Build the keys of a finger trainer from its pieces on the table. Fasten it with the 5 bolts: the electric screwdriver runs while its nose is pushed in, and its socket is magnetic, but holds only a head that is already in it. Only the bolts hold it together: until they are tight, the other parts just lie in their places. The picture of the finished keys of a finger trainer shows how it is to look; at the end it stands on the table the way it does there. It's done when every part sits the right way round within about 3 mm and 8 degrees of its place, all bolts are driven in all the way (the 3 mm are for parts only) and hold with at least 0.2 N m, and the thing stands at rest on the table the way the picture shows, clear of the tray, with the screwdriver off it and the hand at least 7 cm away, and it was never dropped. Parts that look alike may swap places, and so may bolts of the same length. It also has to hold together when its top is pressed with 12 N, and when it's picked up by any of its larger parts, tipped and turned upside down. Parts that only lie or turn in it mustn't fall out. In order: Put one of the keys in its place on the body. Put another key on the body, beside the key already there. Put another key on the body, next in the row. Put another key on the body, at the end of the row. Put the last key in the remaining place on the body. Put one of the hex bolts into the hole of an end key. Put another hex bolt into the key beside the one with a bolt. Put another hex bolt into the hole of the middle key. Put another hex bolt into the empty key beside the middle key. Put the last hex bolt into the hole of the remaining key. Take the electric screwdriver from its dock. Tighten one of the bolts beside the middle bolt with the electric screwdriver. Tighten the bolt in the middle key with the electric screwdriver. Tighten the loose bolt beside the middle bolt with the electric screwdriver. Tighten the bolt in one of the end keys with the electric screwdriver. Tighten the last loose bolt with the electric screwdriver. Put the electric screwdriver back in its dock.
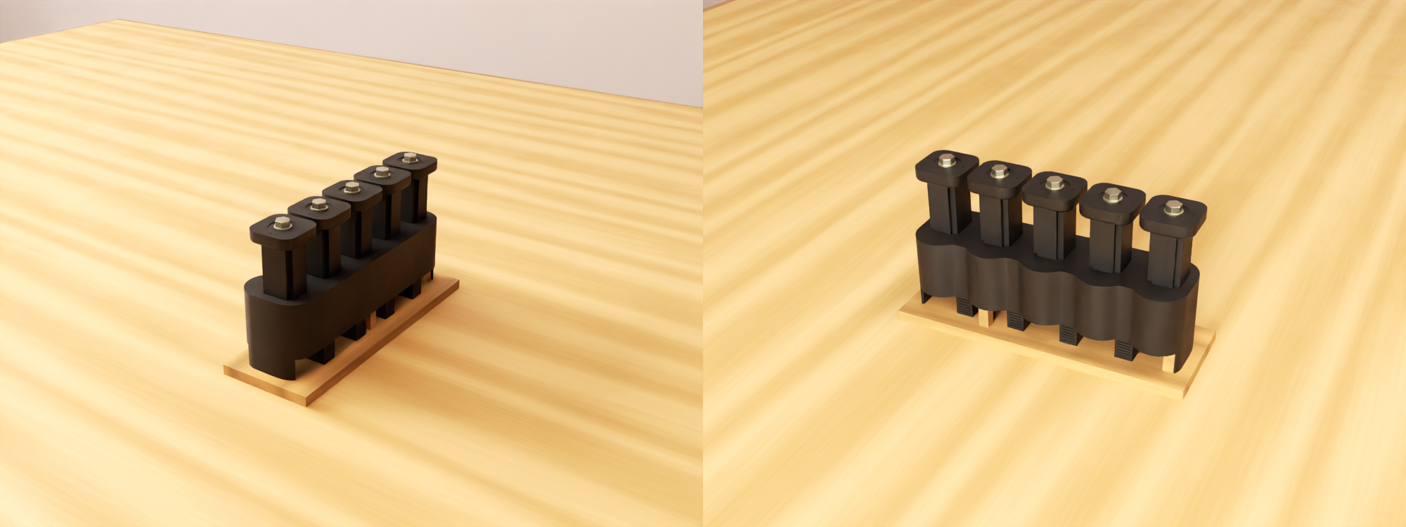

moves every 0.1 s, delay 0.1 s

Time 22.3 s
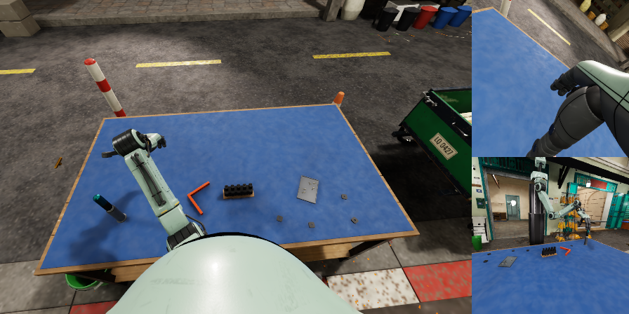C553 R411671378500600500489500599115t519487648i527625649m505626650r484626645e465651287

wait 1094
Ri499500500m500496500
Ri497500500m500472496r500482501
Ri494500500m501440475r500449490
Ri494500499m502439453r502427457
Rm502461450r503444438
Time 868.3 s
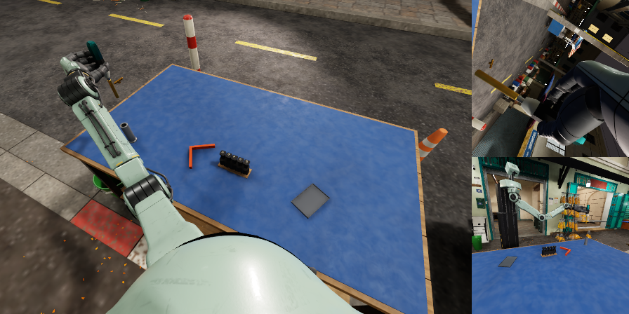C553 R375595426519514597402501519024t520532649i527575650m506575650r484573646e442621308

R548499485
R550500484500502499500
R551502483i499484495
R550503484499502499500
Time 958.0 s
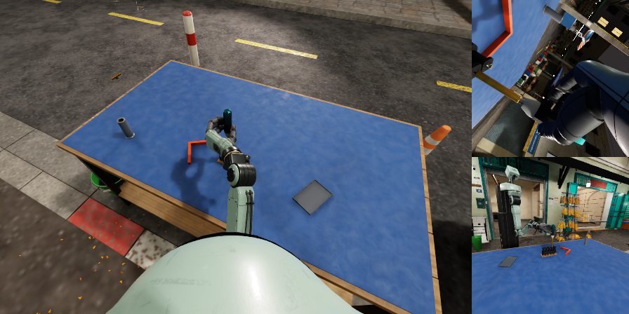C553 R488639391527512596404503527023t517531649i527574650m504574650r484573646e498667254

R500508501
hold
R500508500i500477491
R500509500
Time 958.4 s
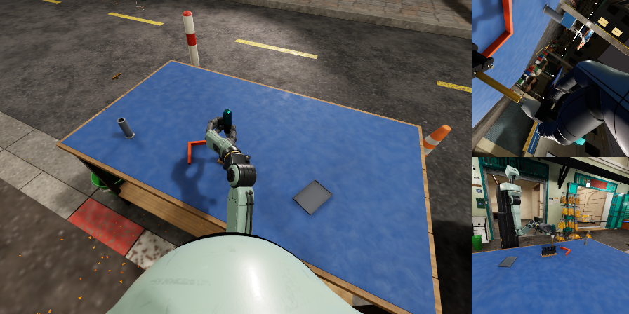C553 R488639392527512596404503527023t517531649i527573650m504574650r484573646e498667254

hold
R500510501
Rt505539486
R500510501
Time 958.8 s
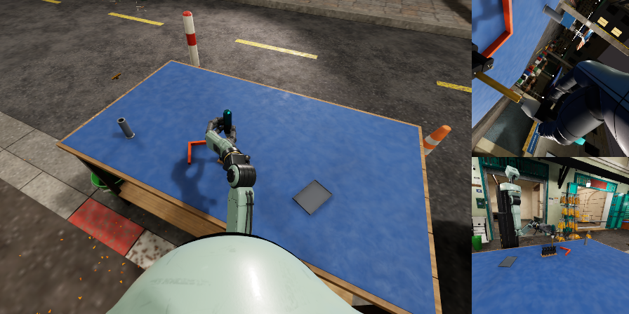C553 R488640392527511596404503527023t517531649i527573650m504574650r484573646e498667254

R500511500
hold
hold
R500511501
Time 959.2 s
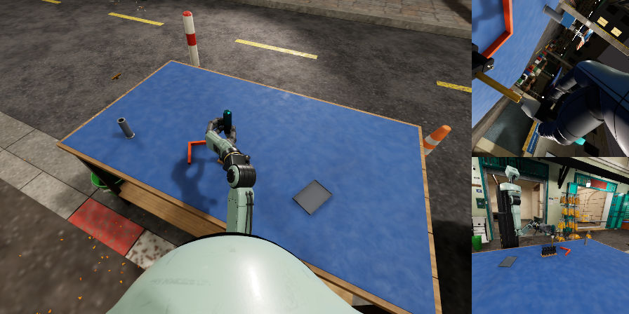C553 R488640392527511596404503527023t517531649i527573650m504574650r484573646e498667254

Rt506539486
hold
hold
hold
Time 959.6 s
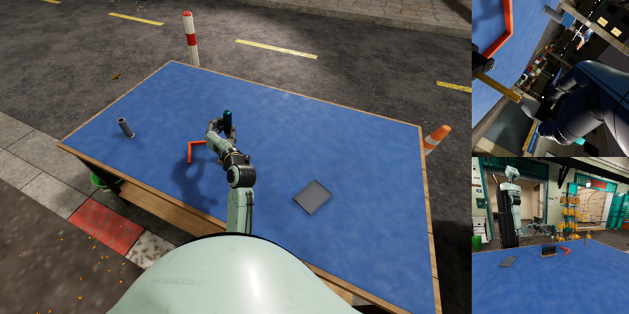C553 R488640392527511596404503527023t517531649i527573650m504574650r484573646e498667253

hold
hold
hold
hold
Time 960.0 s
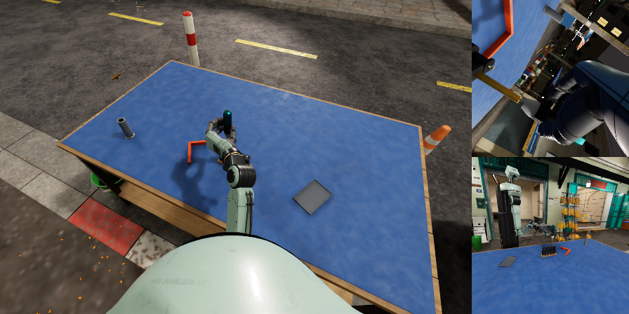C553 R488640392527511596404503527023t517531649i527573650m504574650r484573646e498667253

hold
hold
Rm501493498r500495498
hold
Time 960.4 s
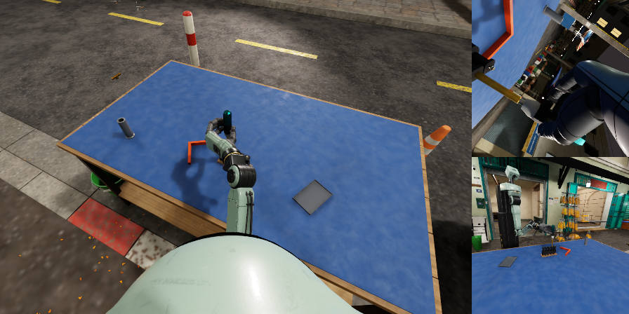C553 R488640392527511596404503526023t517531650i527573650m504573649r484572646e498667253

Rt507540485
hold
hold
Rt507539486
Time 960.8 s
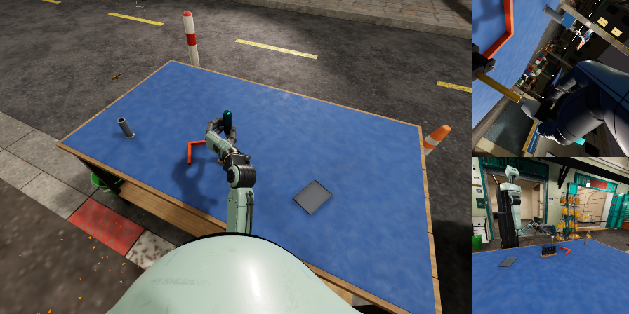C553 R488640392527511596404503527023t518531649i527574650m505574650r483573646e498667253

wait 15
R502509500499500501500t507536487i499478492
R506508496502500504500t507533489i499480492m500493497r501495498
R510508493504500508500t506531490i499481493m500494497
R513508492504500510500t506529491i499482493m501494498r501496499
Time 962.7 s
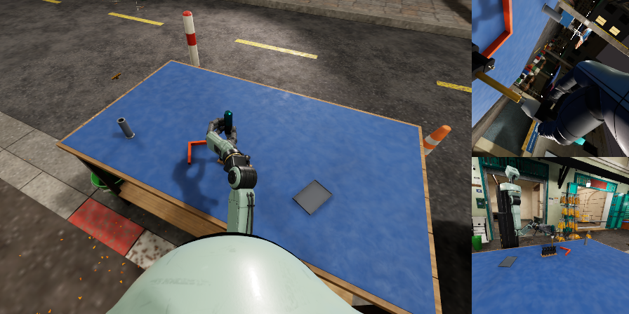C553 R489640391527510596404500527023t518531649i527574650m505574650r483573646e498667251

R514508493504500510500m501495498
R514508495504500510500t506527492i500482494
R514508495504500511500i500482494
R515506494505500512500t506525493
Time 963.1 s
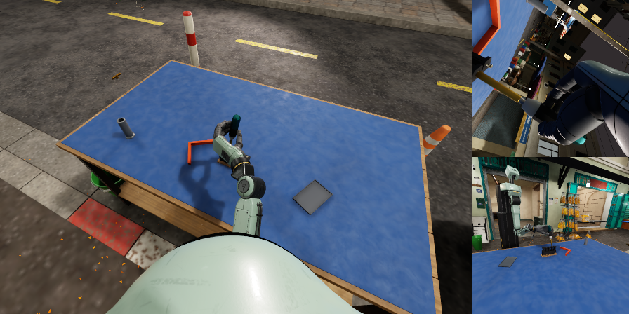C553 R494641388525507597405483526023t518532649i527575650m505575650r484573646e498667246

R515506493505501512500r500494498
R515508493505501512500t505525493
R513508494505500511500
R508505497503500507500i499483494
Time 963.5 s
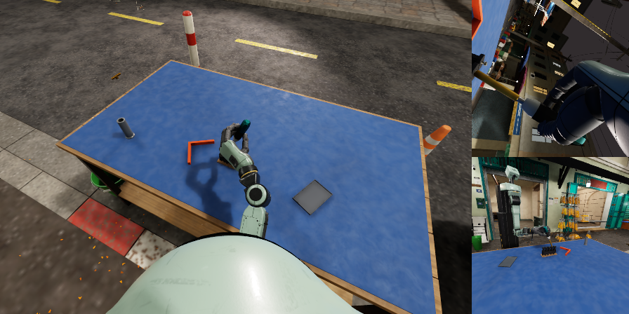C553 R501642384524503597409465524024t519532649i527575650m505575650r483573646e497667241

R501499500
R497487502499501498500
R493478504498500495500
R486482508496500492500t503526493i500483494r500497499
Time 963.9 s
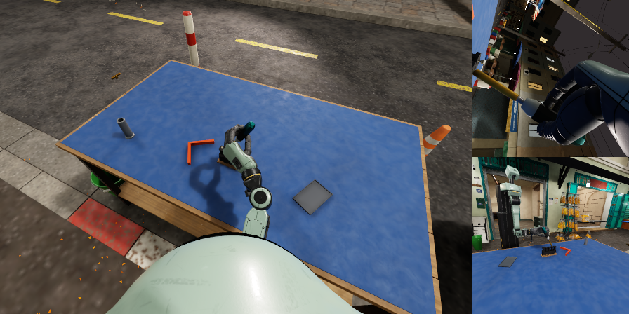C553 R502640384524502597411460523024t520531649i527574650m505573650r484571646e497667240

R480490511494500489500t501526493
R477495511494500488500
R476496510494500487500
R476498509494500487500t500526493
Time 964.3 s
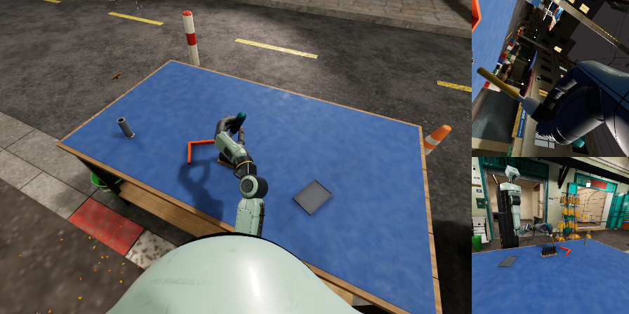C553 R493635389525507597406479526024t521531650i528574650m505573649r483570646e498667248

R477499510494500488500
R477501510493499488500
R481501509494499489500m500496499
R490500505
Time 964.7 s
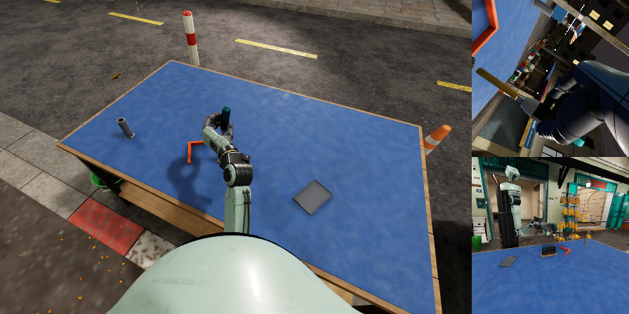C553 R484635393527510596404498527023t521531650i528574650m505573649r483571646e497666255

R497500501t500526493
R500499499500500500500
Rt499526492
hold
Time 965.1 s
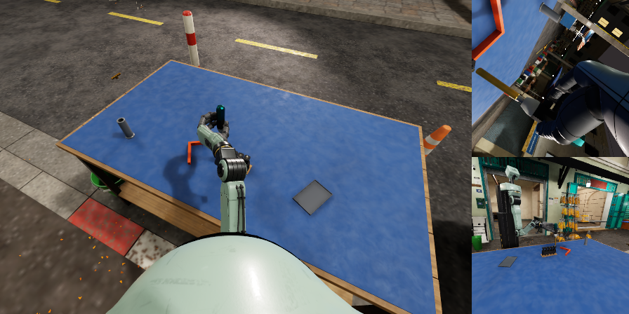C553 R481636394527511596404504527023t520531650i528574650m505573650r483571646e497666258

Rr501497499
hold
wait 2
Rt499525493r500497499
hold
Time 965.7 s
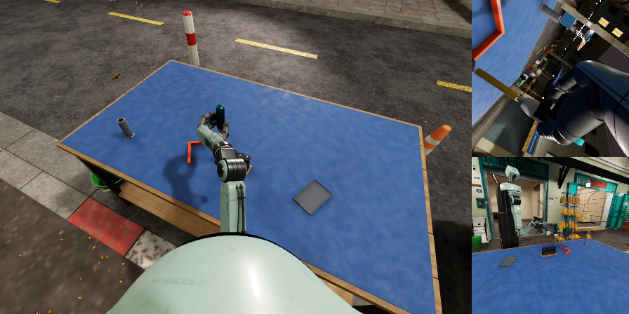C553 R481636394527511596404504527023t520531649i528574650m505573650r484572646e497666257

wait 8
Rt499525493
Rm501495498
hold
hold
Rt498525493
hold
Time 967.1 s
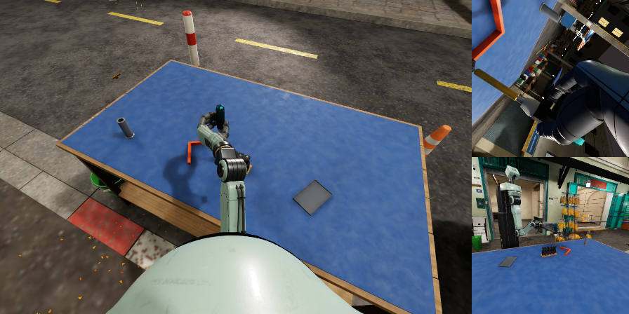C553 R481636394527511596404504527023t519531649i528574650m505574650r484572646e497666257

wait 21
Rm500494497
hold
hold
Rm500495498
hold
hold
hold
hold
Rr501496499
hold
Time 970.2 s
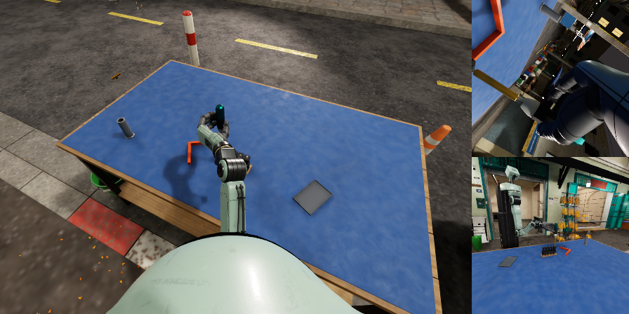C553 R481636394527511596404504527024t519531649i528574650m505574650r484572646e497666257

hold
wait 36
R500500500
R500501501
hold
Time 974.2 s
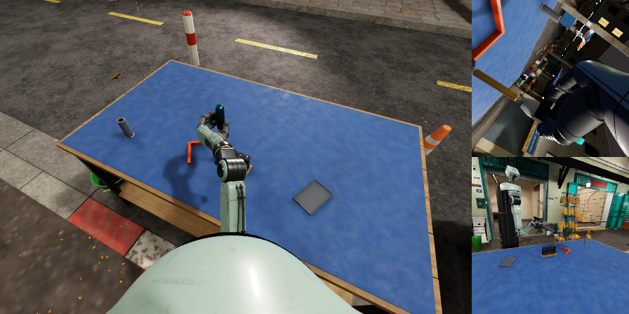C553 R481636394527511596404504527024t519531649i528574650m505574650r484573646e497666257

hold
hold
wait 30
R500502500e500505501
R500507500e500509501
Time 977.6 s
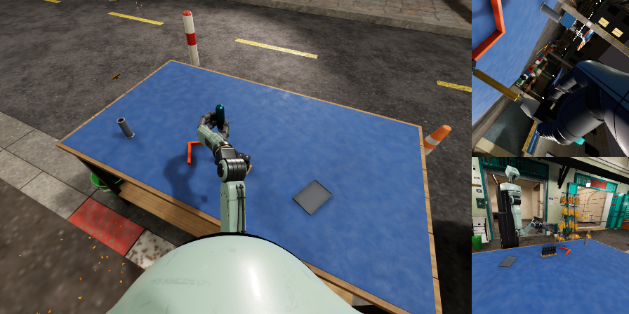C553 R481636394527511596404504527024t519531649i528574650m505574650r484573646e497666258

R500508500e500510500
R500507500t500525493r500495498
hold
R500504500
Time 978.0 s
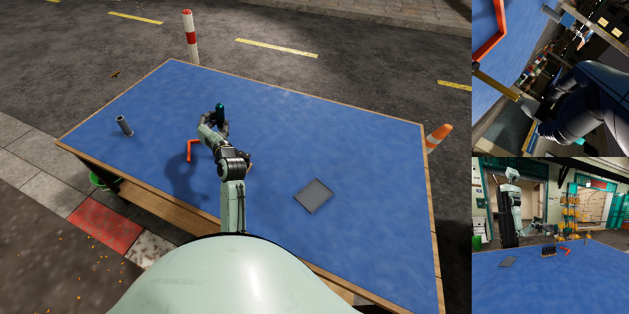C553 R481635394527511596404503527024t518531649i528574650m505574650r484573646e497666258

hold
hold
hold
hold
hold
Rt501525493
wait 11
Rt502531490i499480492m501493497
R500505500t503538486i499477490m501491496r501494498
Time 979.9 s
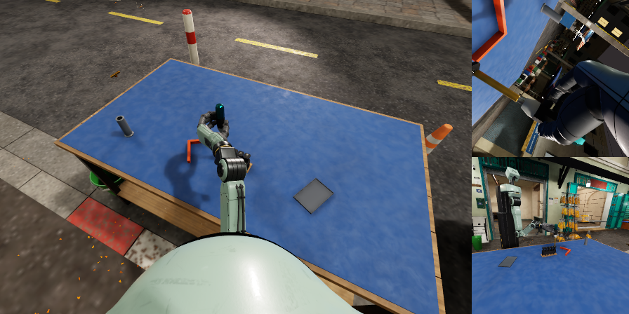C553 R481635394527511596404503527024t518531649i527574650m505574650r483572646e497666258

R501506500i499476490
R501507500
R501508500
R500508500
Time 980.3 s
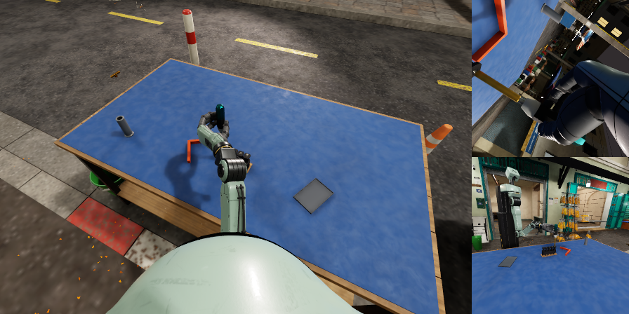C553 R481636394527510596404503527023t518531649i527573650m505573649r484572646e497666258

Rt504538486
R500507501
R500508501
R500509501
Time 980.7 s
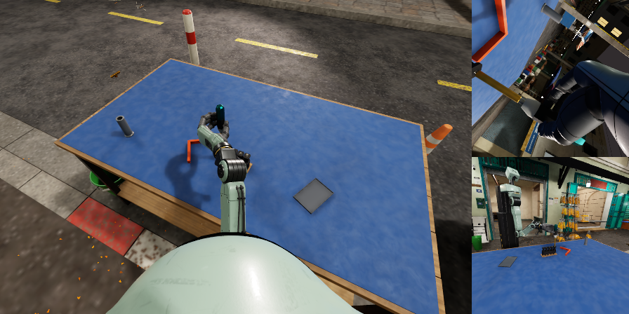C553 R481636394527510596404503527023t518531649i527573650m505573649r484572646e497666257

hold
R498510500499500498500
R497511500499500497500
R497512500499500497500
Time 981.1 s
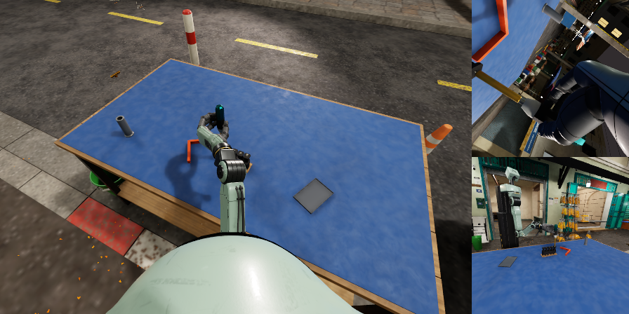C553 R481636394527509596404504527023t517531649i527573650m505573649r484572646e497666257

R497513499499500497500
R497514499
R497514500498499497500t506540485i500479492m501490496r501493498
R497516500498500497500
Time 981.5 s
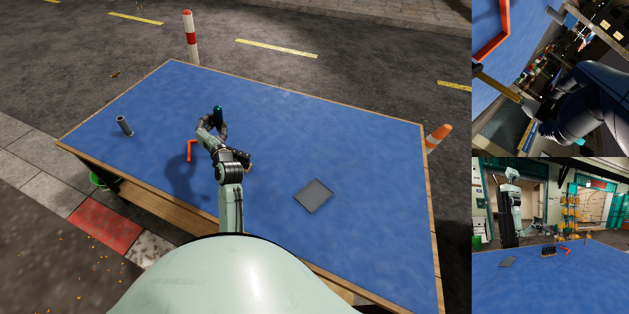C553 R479637394527506596404508527023t517531649i527573650m505573649r484572646e497666256

R498516501498500497500
R499516501
hold
R500516502
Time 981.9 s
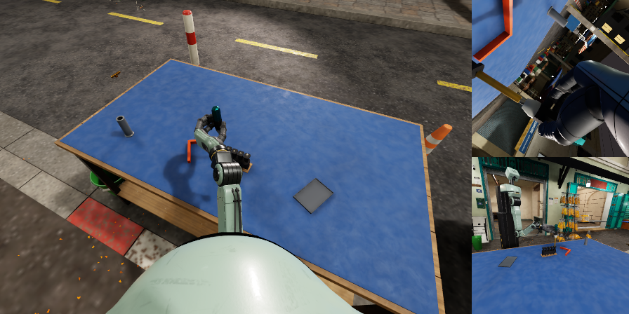C553 R479637394528504596404509527023t517531649i527573650m505573649r484572646e497666256

hold
hold
hold
hold
